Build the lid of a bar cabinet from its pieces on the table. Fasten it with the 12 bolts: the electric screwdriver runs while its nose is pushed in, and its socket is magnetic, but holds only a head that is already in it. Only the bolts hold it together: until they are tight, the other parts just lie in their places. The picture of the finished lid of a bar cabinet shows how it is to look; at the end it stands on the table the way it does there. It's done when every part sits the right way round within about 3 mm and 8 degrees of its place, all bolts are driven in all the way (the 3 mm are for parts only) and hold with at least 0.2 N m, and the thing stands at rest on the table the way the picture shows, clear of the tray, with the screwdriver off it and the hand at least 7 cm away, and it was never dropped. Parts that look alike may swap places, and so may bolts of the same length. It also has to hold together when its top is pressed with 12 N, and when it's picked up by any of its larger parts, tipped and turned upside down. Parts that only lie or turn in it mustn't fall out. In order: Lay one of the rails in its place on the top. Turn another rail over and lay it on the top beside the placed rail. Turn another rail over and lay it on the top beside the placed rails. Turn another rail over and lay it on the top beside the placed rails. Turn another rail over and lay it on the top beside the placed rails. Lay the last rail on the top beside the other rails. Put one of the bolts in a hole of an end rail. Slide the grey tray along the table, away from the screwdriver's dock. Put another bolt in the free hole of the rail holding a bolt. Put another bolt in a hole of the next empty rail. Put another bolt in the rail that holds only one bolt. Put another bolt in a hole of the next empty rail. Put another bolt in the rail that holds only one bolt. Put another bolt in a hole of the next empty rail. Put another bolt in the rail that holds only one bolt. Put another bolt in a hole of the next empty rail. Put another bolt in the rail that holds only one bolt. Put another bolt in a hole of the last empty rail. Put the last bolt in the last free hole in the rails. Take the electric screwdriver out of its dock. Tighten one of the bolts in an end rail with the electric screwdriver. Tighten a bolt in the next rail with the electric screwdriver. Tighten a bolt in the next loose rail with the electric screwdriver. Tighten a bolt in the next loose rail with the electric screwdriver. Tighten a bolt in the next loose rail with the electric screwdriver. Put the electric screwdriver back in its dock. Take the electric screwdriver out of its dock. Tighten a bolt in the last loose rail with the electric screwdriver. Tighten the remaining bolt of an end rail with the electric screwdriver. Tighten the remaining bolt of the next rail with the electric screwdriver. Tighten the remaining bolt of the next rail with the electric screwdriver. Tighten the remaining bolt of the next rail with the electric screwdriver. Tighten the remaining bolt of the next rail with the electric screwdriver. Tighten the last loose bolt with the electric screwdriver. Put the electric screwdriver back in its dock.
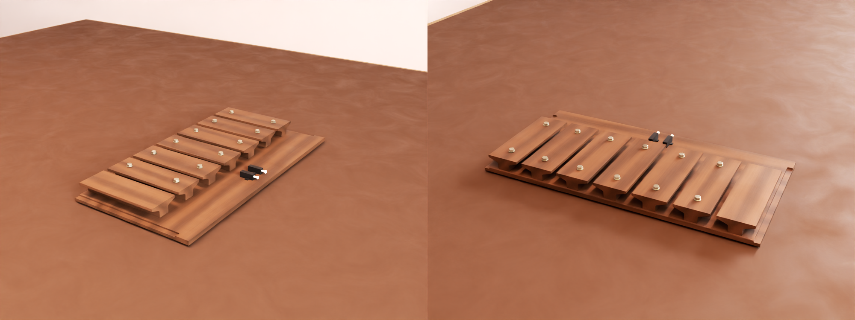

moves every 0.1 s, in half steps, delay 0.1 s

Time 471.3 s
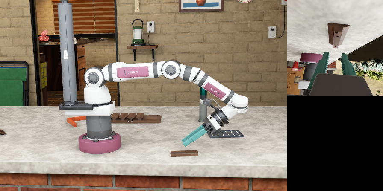C510 R534609590418557500497496400026

hold
R500500500
hold
hold
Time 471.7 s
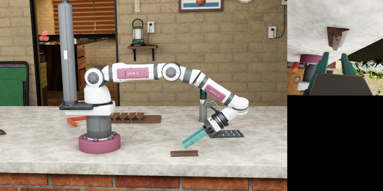C510 R534609590418557500497496400026

hold
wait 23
R500506500
R500514500
R500518500
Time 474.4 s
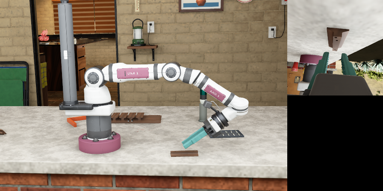C510 R534611590418557500497496400026

R500516502
R500514502
R500512500
R500508498
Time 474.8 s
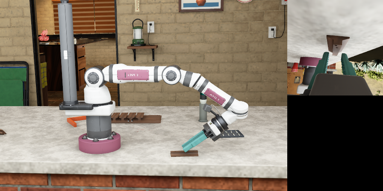C510 R534614590418557500497496400026

R500506498
R500504500
R498504500
hold
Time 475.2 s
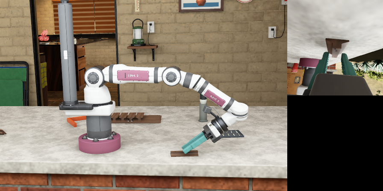C510 R534615590418557500497496400026

hold
hold
R500500500500500500483
hold
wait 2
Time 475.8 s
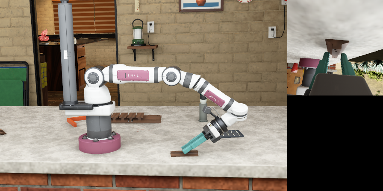C510 R534615590418557500497496400013

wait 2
R500500502500500500495
R500500502500500500504
R500500500
hold
